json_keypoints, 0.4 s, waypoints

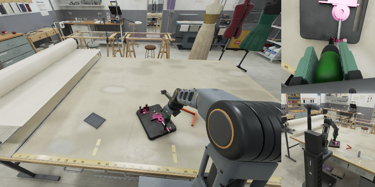R 480 57 971, 25 21 -95, 68 -73 2, 36. Base. Camera 25 174 1502, 76 7 -64, 9 -100 0
{"arm": {"points": [450.4, 31.6, 1085.0, 460.8, 77.0, 970.9, 499.3, 36.1, 972.0]}, "base": [0.0, 0.0, 0.000]}

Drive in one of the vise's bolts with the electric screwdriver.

{"arm": {"points": [449.1, 32.5, 1083.0, 461.6, 75.6, 969.3, 494.1, 41.1, 969.6]}, "base": [0.2, 0.0, 0.000]}
